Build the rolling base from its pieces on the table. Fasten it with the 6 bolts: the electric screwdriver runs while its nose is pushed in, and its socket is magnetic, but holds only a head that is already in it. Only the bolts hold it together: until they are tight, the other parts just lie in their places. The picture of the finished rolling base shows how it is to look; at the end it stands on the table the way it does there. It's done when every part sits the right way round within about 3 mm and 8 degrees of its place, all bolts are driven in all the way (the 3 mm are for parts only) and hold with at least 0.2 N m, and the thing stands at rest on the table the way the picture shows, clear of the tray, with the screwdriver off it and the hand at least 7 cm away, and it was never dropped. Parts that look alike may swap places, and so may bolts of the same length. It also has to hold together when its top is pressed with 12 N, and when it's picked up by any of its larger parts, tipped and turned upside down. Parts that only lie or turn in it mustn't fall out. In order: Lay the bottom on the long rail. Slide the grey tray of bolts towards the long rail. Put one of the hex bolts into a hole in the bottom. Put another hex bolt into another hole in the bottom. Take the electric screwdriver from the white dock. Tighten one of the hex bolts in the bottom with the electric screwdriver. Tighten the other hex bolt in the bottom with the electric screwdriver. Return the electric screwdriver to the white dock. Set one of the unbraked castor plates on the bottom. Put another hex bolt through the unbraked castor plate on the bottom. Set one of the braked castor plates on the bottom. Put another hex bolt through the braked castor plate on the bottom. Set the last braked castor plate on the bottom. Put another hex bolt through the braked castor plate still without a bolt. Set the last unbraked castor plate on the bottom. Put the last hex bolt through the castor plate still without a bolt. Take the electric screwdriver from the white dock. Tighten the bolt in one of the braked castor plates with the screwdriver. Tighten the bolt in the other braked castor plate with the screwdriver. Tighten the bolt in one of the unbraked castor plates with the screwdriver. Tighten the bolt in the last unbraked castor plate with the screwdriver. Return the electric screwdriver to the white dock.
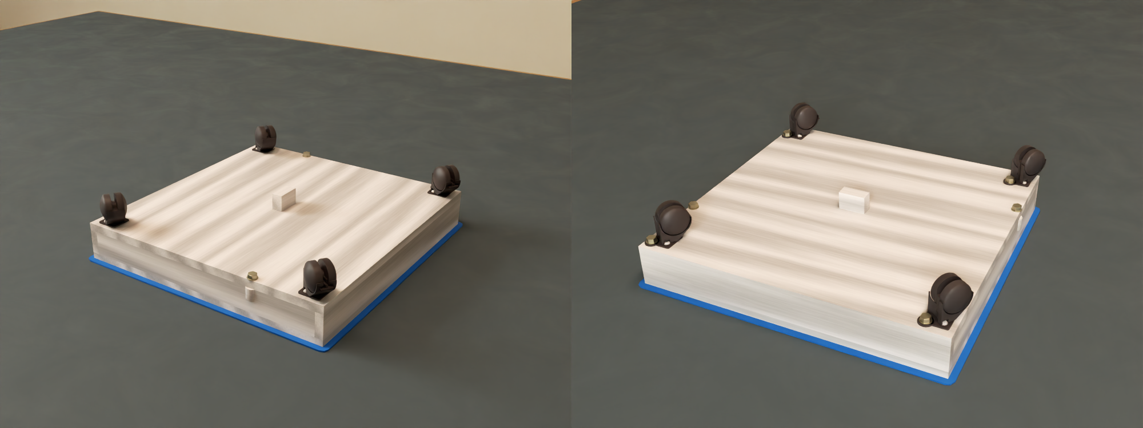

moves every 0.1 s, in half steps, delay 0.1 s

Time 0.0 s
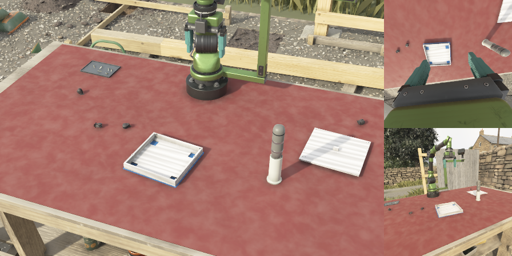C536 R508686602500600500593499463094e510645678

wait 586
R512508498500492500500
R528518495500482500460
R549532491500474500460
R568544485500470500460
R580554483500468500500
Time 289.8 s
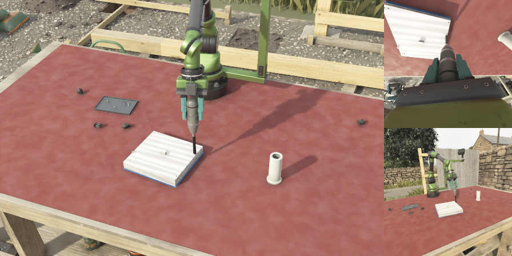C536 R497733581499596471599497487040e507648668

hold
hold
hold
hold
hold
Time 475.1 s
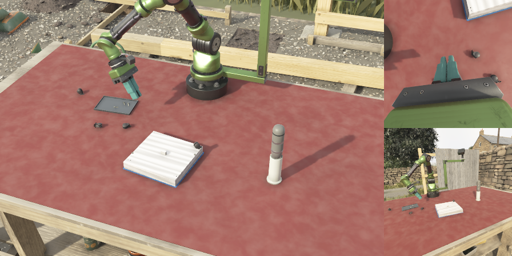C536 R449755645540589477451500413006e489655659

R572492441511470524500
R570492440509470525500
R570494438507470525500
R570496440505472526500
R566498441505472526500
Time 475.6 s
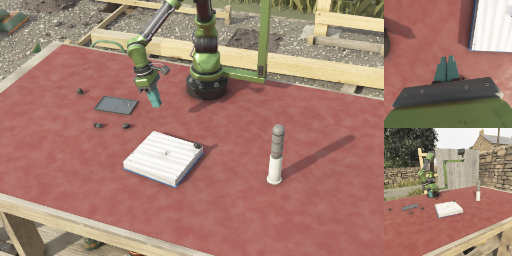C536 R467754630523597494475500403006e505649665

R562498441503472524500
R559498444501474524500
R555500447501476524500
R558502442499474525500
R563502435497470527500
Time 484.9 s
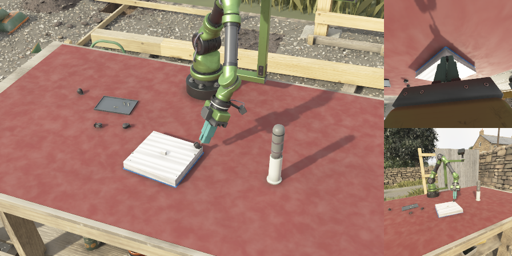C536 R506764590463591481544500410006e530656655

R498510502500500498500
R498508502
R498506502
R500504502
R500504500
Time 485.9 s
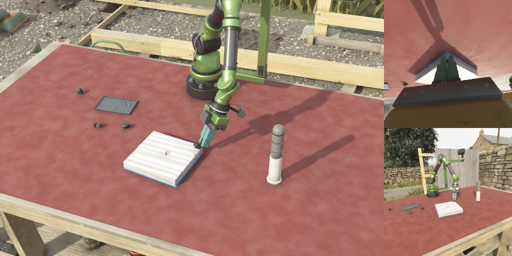C536 R505767590464591481544499410006e531657653

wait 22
R500504500
R500506500
R500506500
R500504500
hold
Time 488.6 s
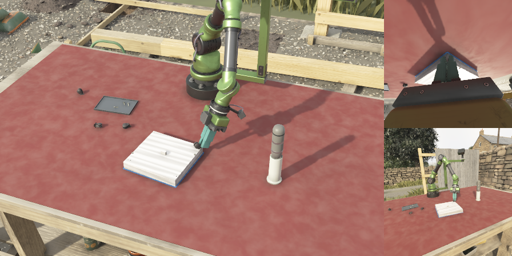C536 R505768590464591481545499410006e531658652

R500502500500500500514
hold
hold
hold
hold
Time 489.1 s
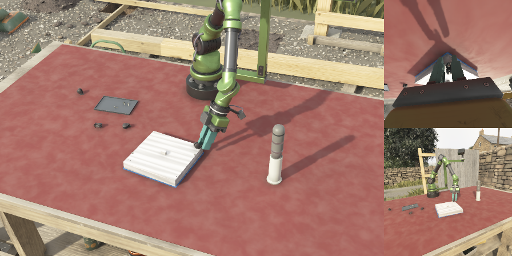C536 R505769590463591481545499410020e531658652

hold
hold
hold
hold
hold
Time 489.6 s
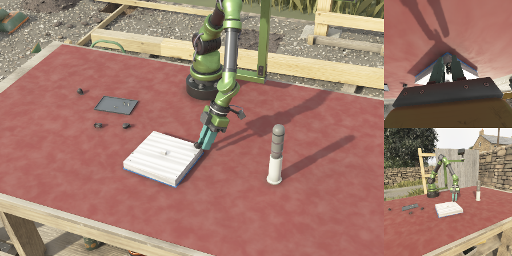C536 R505769590464591481545499410020e531658652

hold
hold
hold
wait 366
R500494502
R503488504
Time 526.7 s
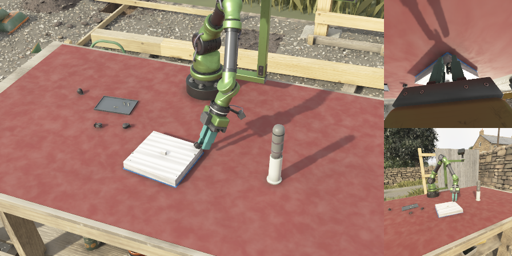C536 R505769590464591481544499410020e531658652

R501472508502512500513
R495452515502536498500e484484521
R474446523501560496500
R442458529501578494500
R423474533501586494500
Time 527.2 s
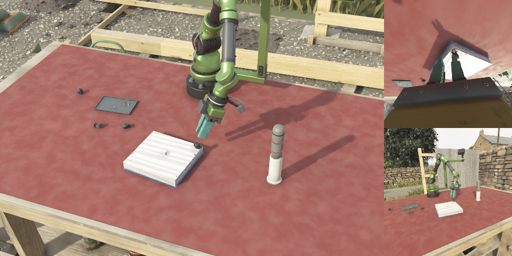C536 R501758595462592494512499401027e528655656

R415484535499586494500
R413490533499582494500
R413494533499580494500
R415496533497578496500
R415498533495576497500
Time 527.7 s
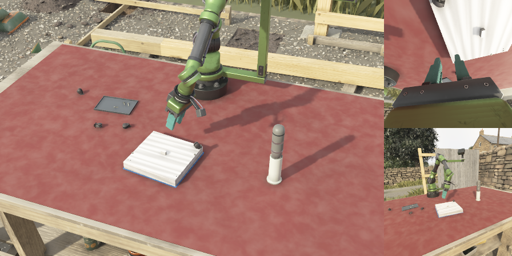C536 R478755604475595521436500423033e521656651

R415500535495576497500
R415500535496576499500
R415502535496576499500
R417504536494576499500
R420508538494578501500
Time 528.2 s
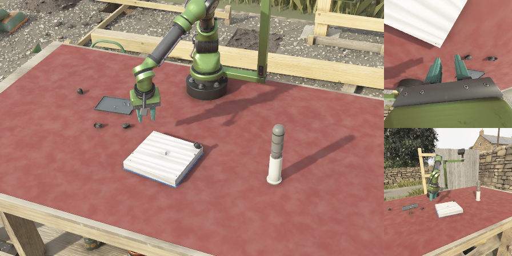C536 R454755614497596527401500487033e509661643

R420514540494580501500
R426524541494578501500
R438536538494576503500
R457540529496562503500
R477536517498540502500
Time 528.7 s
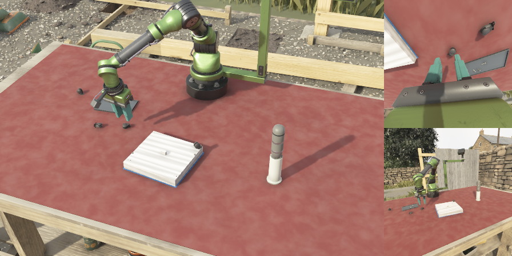C536 R435761625513597518418500558033e493669637

R491526508498520502500
R499512504
hold
hold
R500500500500500500500
hold
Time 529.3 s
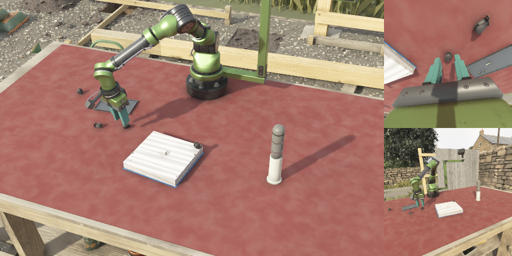C536 R433766626515598515427500568033e490673636

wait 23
R500504500500500500494
R502518502500498500500
R503530506502496500500
R503532506502496500504
R505528505500496500500
R505522503500496500500
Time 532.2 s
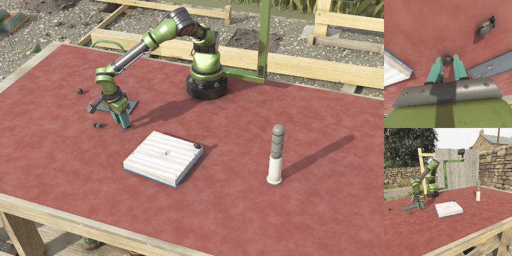C536 R434771627515597517425500567027e489675634

R502514502
R500508500
R500502500
hold
R500498500500500500473
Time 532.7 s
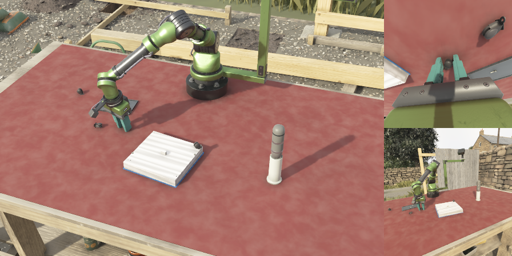C536 R434775628515597517424500565027e489676633

R500500500
hold
hold
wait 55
R500498500
R500492500
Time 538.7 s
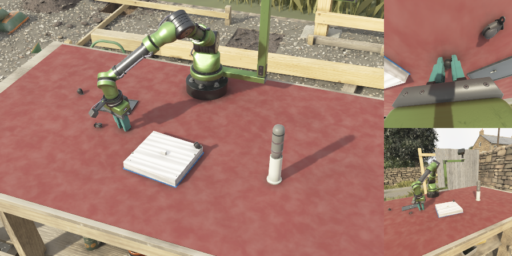C536 R434775628515597517424500565020e489676633

R500484498498498500500
R499478494486486511500e513462528
R498476488471472520500
R496482478456460527500
R496490470446454527500
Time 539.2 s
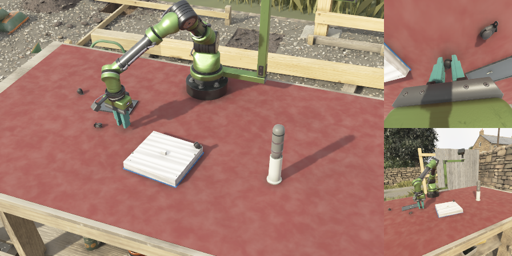C536 R434770626506600507418501557020e492668639

R496494470445454523500
R495494472448458518500
R493496475454464513500
R496496476455466509500
R497498474452462503500
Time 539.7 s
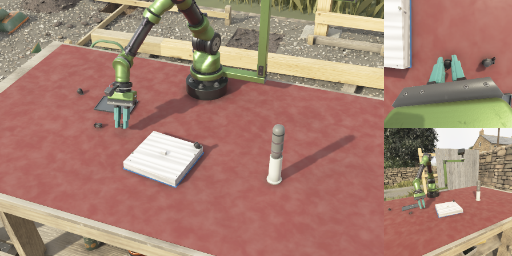C536 R433769619492591458402501519020e483657660

R495498472447458500500
R492498471442456497500
R495500472442456493500
R497504482454466493500
R499508492470478493500
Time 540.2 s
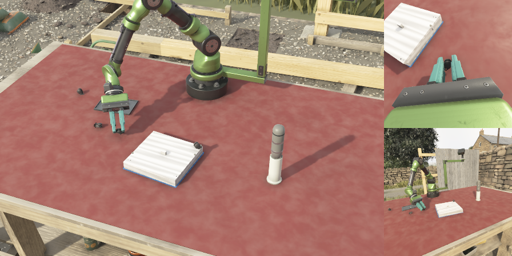C536 R431768611517559421402501480020e460668669

R500506498485488497500
hold
R500502500
hold
hold
hold
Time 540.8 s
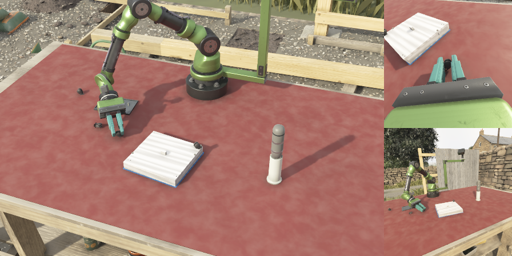C536 R431769610527547416405500469020e452675671

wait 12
R500500500500500500508
R500504500
R502510500
R500510500
R500508500502500500500
R498506500511500504500
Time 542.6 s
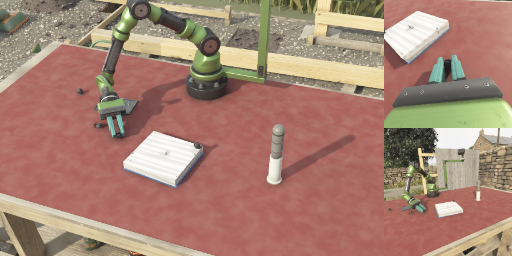C536 R431771610527547416405500469020e451676671

R498504500520500508500
R498502502524500510500
R499504504526500509500
R499504504526500507500
R499504504526500509500
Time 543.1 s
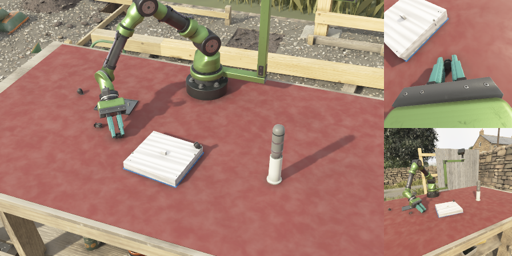C536 R431772611523565427405499469020e458671666

R499506506526500509500
R499506506526500509500
R499506506526500509500
R499506504524500510500
R499506504518500507500
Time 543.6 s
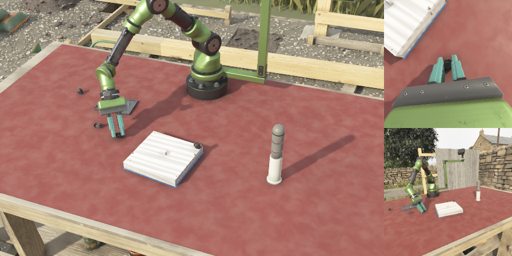C536 R430772611516583447405499469020e469666659

hold
hold
hold
hold
hold
hold
R498504502
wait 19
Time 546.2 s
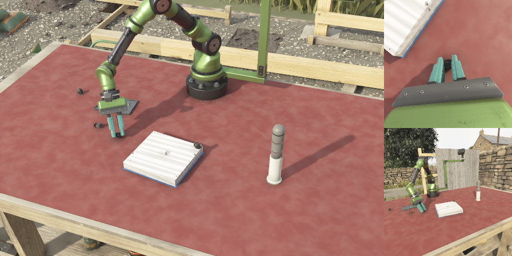C536 R430773612515585449405499469020e470665658

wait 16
R500502502500498500490
R500496502
R503484495
R510462476499496496500
R513448453499490494500
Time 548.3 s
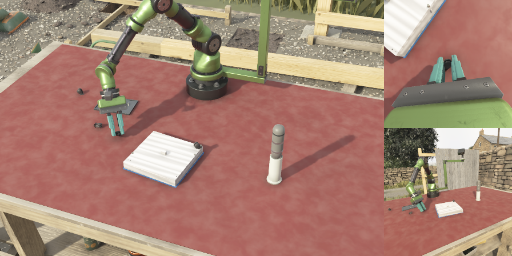C536 R431768610517585450405500468020e472664658

R521458427499484494500
R529476405499482492500
R531486396500482492500
R531488396501482494500
R530492403499484494500
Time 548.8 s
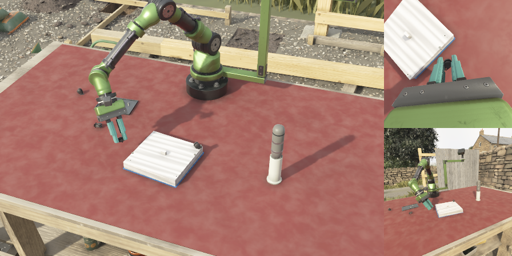C536 R437761588529583453412505454020e473668651

R528498413499486494500
R518510444499488494500
R509520472499492496500
R502516489
hold
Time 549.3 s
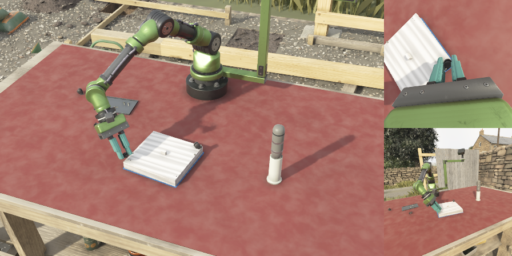C536 R442763571539582457418510444020e471679641

hold
hold
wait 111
R500502500502502498500
R502502500
R502502500502502498500
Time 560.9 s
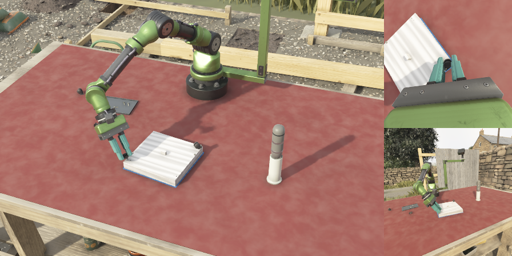C536 R442764571539582457417510445020e471679640

R500502500502502498500
R500502502502504500500
R500502502502504500500
R502504500502502498500
R500504500502502498500
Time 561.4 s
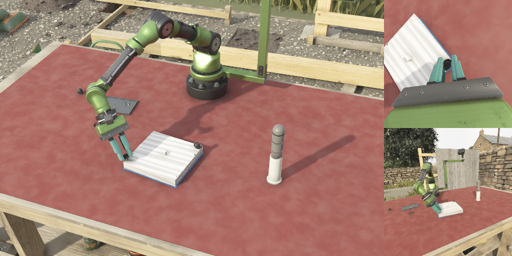C536 R442764571539582457416512447020e471679640

R500504502
R500504502
R500504500
hold
hold
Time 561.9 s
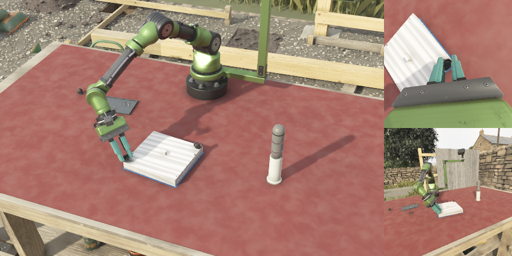C536 R442765571539582458416513448020e471680640

hold
hold
hold
hold
hold
hold
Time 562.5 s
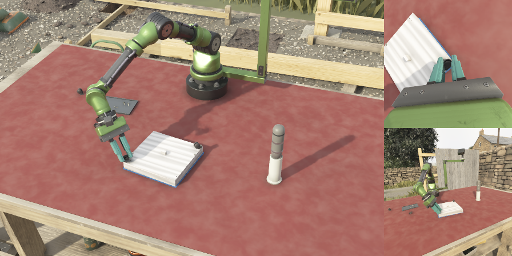C536 R442765571539582458416513448020e471680640

hold
hold
hold
hold
hold
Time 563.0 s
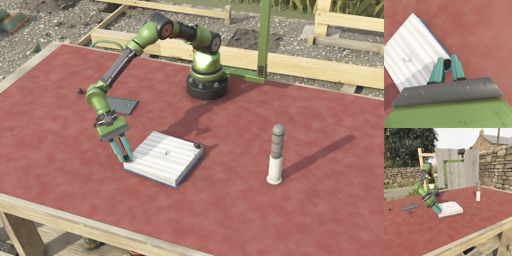C536 R442765571539582458416513448020e471680640

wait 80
R500500500500500500515
R500500500500500500508
hold
hold
hold
hold
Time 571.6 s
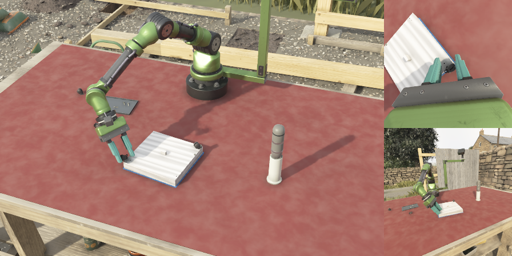C536 R442765571539582458416513448029e471680640

hold
hold
hold
hold
hold
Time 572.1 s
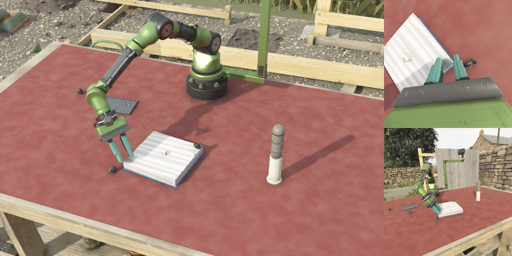C536 R442765571539582458416513448028e471680640

hold
hold
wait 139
R498496500
R496490503500500500505
R495478507500502500500
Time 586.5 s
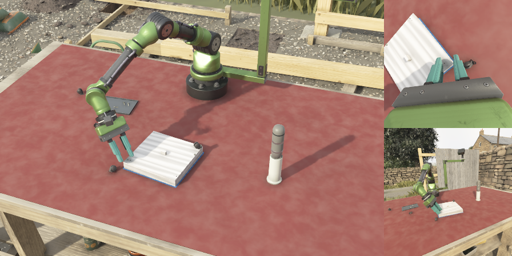C536 R442765571539582458416513448028e471680640

R492470510500508500500
R483476505502534498500
R475492499501566494500
R471506495500582492500
R466512494501588494500
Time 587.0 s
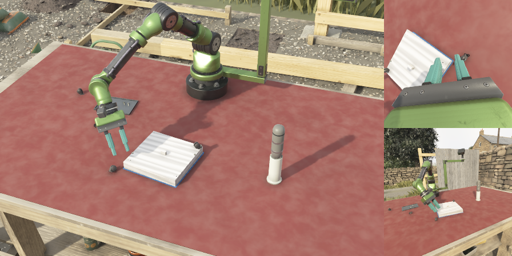C536 R438760572525581447403517481033e475674643

R468512494499584494500
R472512493497578494500
R478510494497562496500
R489510496500540498500
R495508497500520500500
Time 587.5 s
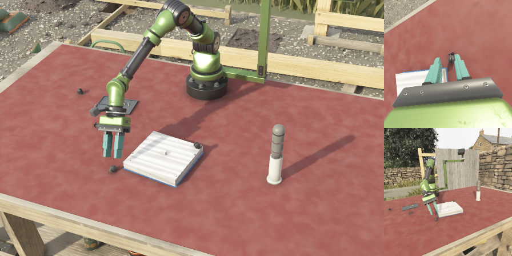C536 R431763571489579440414523547033e485669641

hold
R500500500500502500500
hold
hold
hold
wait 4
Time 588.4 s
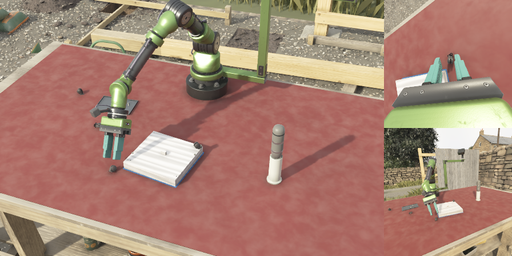C536 R430764570485579441417523552033e487669640

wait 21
R500506498500500500494
R499520492502500498500
R498530488504500497500
R498530490504500499500
R499524492504500499500
R499520492
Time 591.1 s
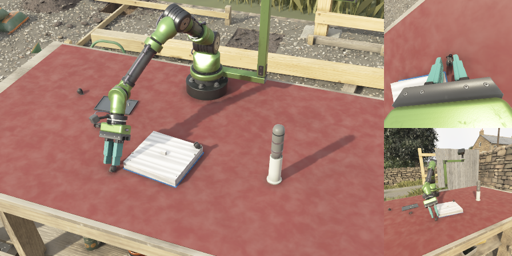C536 R430770569486581443418522552027e486673637

R497514494502500500500
hold
hold
R500500500500500500473
hold
hold
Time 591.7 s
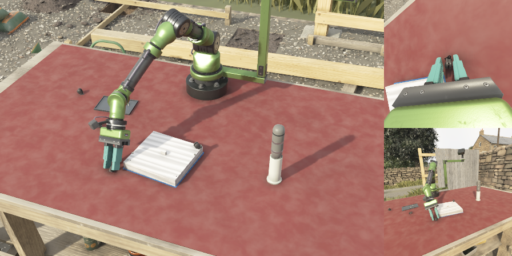C536 R429773567486582444418522552027e485676635

hold
hold
hold
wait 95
R500496500
R500488500
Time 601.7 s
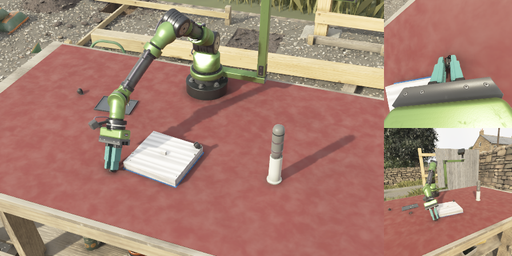C536 R429773567486582444418522552016e485676635

R506476497502488498500
R513460493507466497500
R523458494514444499500
R539470493520426500500
R549482491523416502500
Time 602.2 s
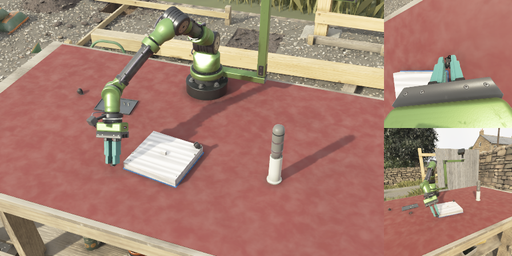C536 R433765566501585448407520532016e484675636

R555488488523412506500
R559492487520412510500
R560494484519412513500
R562496482517412515500
R562496484514414518500
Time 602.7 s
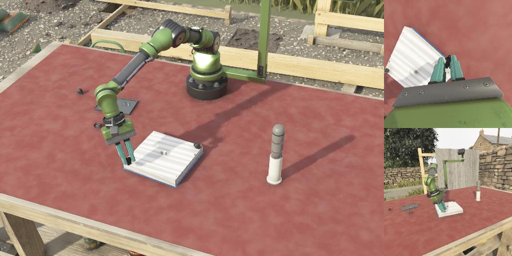C536 R448761563525595480412514455016e482684630

R558496485510414520500
R560496484506412521500
R560496484502412522500
R558494485498414523500
R558496485496414523500
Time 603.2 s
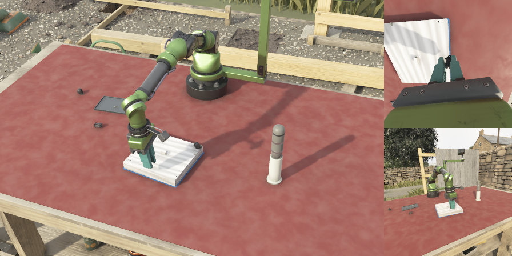C536 R464760558510599504472507404016e492689624

R556498485492412522500
R552504486487414519500
R547512489487420515500
R535518491488434510500
R519520494491456506500
